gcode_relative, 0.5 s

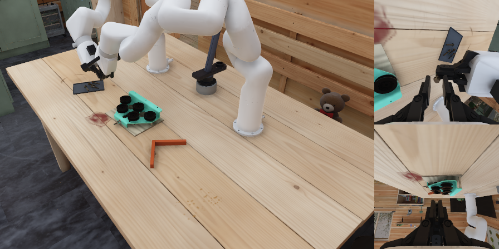R 420 -247 127, 0 77 -64, -100 0 0, 5. L 420 -196 161, -1 -54 -84, 0 -84 54, 23. Camera 890 962 810, -49 -61 -62, -78 62 0

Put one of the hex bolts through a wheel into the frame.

T1 G91 G1 X0.0 Y0.0 Z0.0 A0.0 B0.0 C0.0 S0.2
T2 G91 G1 X1.2 Y-5.3 Z-7.2 A0.0 B0.0 C0.0 S0.3
